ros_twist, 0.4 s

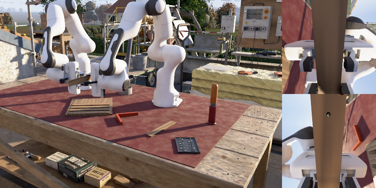R 440 1 950, 0 100 0, -1 0 -100, 50. L 406 23 951, 0 -100 0, 1 0 100, 33. Camera 1625 1195 1341, -80 -52 -28, -55 84 1

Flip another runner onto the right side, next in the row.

right_twist: {linear: {x: 0.001, y: -0.033, z: 0.000}, angular: {x: 0.00, y: 0.00, z: 0.00}}
right_gripper: {position: 0.050}
left_twist: {linear: {x: -0.002, y: 0.028, z: -0.001}, angular: {x: 0.01, y: -0.01, z: -0.01}}
left_gripper: {position: 0.023}
